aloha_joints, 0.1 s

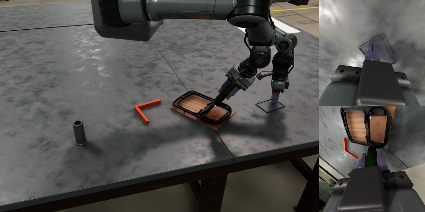R joints 96 4 -124 88 -50 36 103, 364 23 161, -47 13 -87, 84 -24 -49, 31. L joints 67 21 -95 43 -63 -7 110, 600 252 16, 6 1 -100, -3 -100 -1, 2. Torso joints 470. Base. Camera 343 -992 758, -20 80 -56, 97 24 0
[1.168, 0.363, -1.651, 0.749, -1.095, -0.114, 1.921, 0.02, 1.677, 0.064, -2.161, 1.541, -0.881, 0.621, 1.803, 0.33, 0.470, 0.000, 0.000, 0.000]

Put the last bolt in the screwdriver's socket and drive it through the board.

[1.167, 0.367, -1.650, 0.755, -1.094, -0.118, 1.922, 0.00, 1.682, 0.066, -2.157, 1.544, -0.884, 0.626, 1.804, 0.00, 0.470, 0.000, 0.000, 0.000]
